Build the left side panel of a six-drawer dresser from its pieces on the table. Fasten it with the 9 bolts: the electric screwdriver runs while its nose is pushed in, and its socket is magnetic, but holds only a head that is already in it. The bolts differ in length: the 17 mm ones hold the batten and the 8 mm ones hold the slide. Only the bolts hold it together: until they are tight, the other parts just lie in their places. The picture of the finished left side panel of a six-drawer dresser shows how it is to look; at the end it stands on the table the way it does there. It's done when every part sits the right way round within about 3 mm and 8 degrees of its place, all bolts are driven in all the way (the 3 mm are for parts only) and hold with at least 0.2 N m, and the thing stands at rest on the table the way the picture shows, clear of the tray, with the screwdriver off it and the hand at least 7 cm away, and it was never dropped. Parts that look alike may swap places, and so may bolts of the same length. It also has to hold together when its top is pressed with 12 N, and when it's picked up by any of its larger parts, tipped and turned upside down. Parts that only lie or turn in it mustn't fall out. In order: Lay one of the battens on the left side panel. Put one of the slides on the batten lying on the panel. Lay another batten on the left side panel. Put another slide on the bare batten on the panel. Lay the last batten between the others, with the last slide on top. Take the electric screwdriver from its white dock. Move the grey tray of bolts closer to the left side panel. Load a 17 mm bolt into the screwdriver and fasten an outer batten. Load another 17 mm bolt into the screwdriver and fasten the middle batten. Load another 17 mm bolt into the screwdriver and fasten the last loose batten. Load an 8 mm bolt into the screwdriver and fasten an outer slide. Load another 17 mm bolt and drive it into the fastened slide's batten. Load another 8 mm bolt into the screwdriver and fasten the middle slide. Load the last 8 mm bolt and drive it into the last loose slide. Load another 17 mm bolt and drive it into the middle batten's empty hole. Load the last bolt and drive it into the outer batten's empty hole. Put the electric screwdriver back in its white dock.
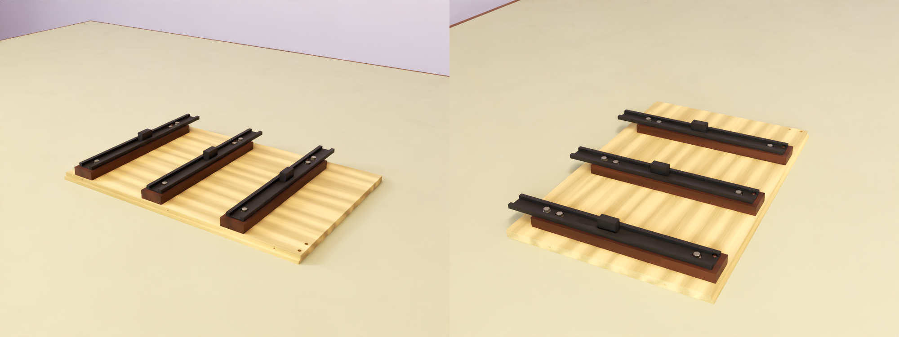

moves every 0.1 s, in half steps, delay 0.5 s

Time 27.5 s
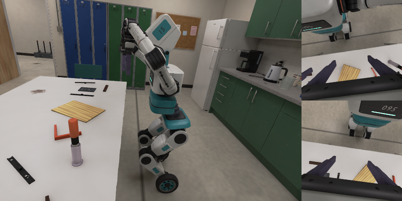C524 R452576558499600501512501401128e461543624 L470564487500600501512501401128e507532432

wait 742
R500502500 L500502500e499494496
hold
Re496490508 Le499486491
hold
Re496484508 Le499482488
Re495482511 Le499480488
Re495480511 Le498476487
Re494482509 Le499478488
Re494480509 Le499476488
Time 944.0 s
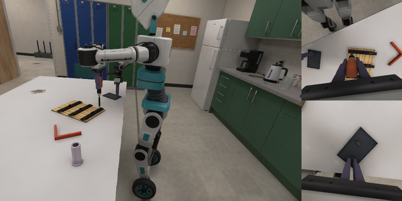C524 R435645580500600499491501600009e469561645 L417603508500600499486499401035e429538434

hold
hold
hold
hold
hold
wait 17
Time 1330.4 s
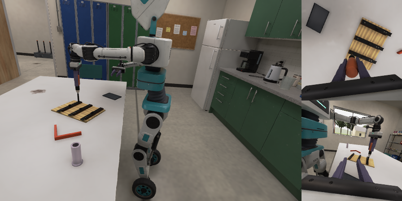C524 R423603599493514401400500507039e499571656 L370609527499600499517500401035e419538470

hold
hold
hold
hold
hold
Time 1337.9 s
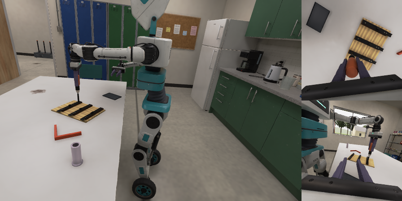C524 R423603599493514401400500507039e499571656 L370609527499600499519499402035e419538470

L499478498
hold
hold
hold
hold
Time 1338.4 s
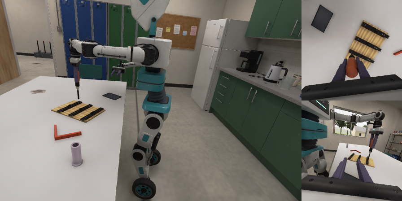C524 R423603600493514401400500507039e499571656 L370601527499600499522500402035e419533470

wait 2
R499500498500498500500 L501498497 B500500507
R492500488500496500500 L499498481500496500500 B500500521
R479500468500492500500 L501498454500490500500 B500500539
R470498455500488500500 L505498435502488499500 B500500553
R473498453500486500500 L507500435502488499500 B500500560
R484500465500490500500 L510498453500490500500 B500500559
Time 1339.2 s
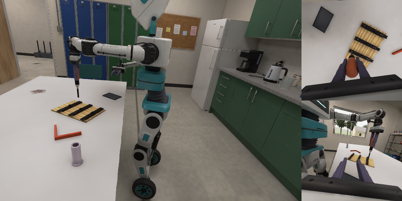C524 R423603599493514401400500507039e499571656 L370598527499600500522500402035e419532470

B500500552
R504500509501504502500 L498496511500502500500 B500500540
R509500532501508502500 L488498539499508498500 B500500522
R515502548500512500500 L481498558499512498500
R515502552499514498500 L478496565498512501500
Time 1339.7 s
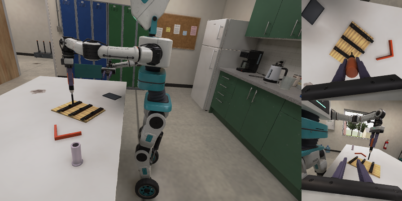C524 R409603575517513402401500483039e470574644 L374598493499600500544500410035e432532444

R514500539500510500500 L484496549499510503500
R508498519500504500500 L494498523
hold
L499498503
R501500502
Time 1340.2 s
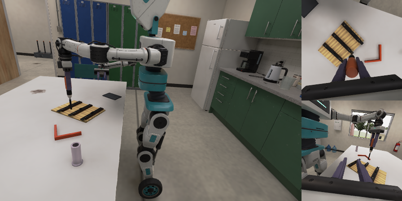C524 R406603567524514404403500475039e462572643 L378598482500600500551500414035e440533442

L499498503
hold
hold
hold
hold
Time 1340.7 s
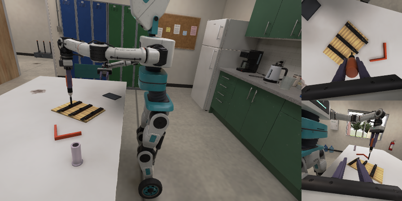C524 R407603571521513403402500479039e465571645 L376598487499600500548500412035e439533444

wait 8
L504496495500498500500
L508494483500494500500
L517490465500488500500
L526484442500482500500
L538482427500476500500
L545482420502472499500
L547482419501472497500e546492424
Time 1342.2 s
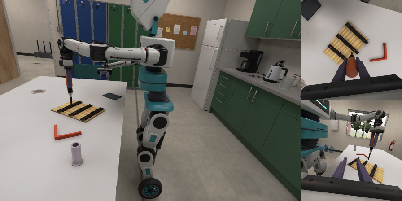C524 R408603571521513403402500479039e465571645 L377598486499600500548500413035e439533444

L544482418499472498500
L541482417499472498500
L543482414501472497500
L543482414500472500500
L545482412500472500500e560490446
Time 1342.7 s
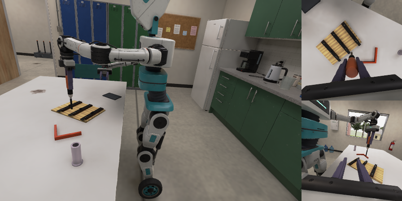C524 R408603571521513403402500479039e464571645 L385595471499600500564501423035e447532427

L546482414499472498500
L545484420499470498500
L543488421499472498500
L544488418500472500500
L543486416500472500500
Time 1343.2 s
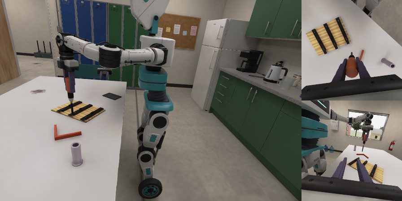C524 R408603571521513403402500479039e464571645 L397590447499600500582501443035e461531410

L539484414499472498500
L536484414499472498500
L537484415500472500500
L538484417500472500500
L538484417500472500500
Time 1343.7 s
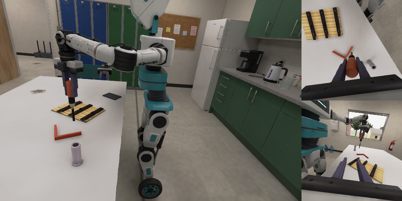C524 R408603571521513403402500479039e464570645 L409586425500600499594500467035e478530398

L536484421500472500500
L535488426499474498500
L530496440497480499500
L519510461498488501500
L511516481500494500500
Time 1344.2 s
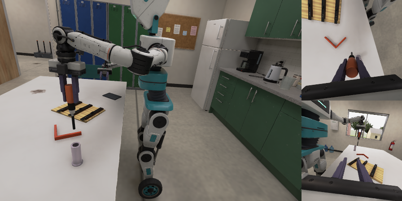C524 R408603571521513403402500479039e464570645 L421582399500600500600500496035e495530392

L504516492
L502512499
hold
hold
hold
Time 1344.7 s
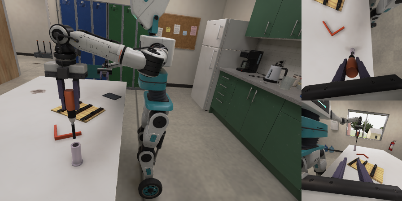C524 R408603571521513403402500479039e464570645 L429582384500600500599500514035e501530391

hold
hold
hold
hold
hold
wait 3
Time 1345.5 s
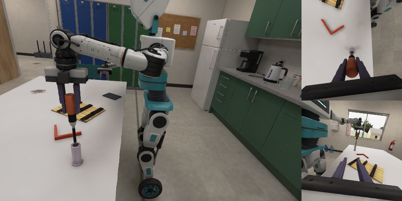C524 R408603571521513403402500479039e464570645 L429585383500600500599500515035e502531391

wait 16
R500494500 L500492500
hold
hold
hold
hold
hold
hold
hold
L500502500
L501506497
L501516494
L501528494
L503540498
L501546502
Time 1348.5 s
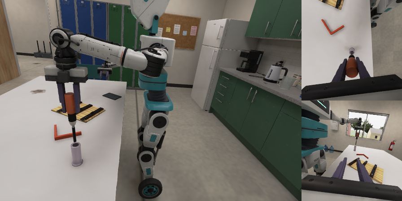C524 R408602571521513403402500479039e464570645 L429584383500600500599500515035e502530391

L499548503
L500548500
L502550499
L500550500
L500540500
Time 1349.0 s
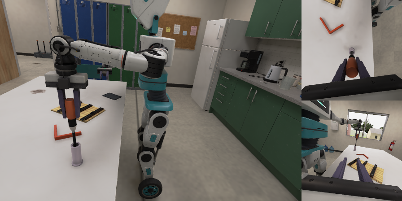C524 R407602571521513403402500479039e464570645 L430591382501600500599499515035e503532391

L500528500
L500518500
L500512500
L500508500
L500506500
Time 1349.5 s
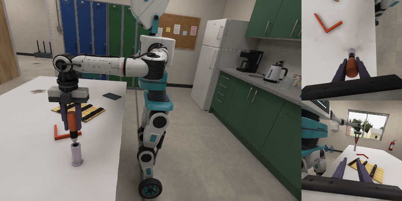C524 R408602571521513403402500479039e464570645 L429605382501600500599500515035e503534391

hold
hold
hold
hold
hold
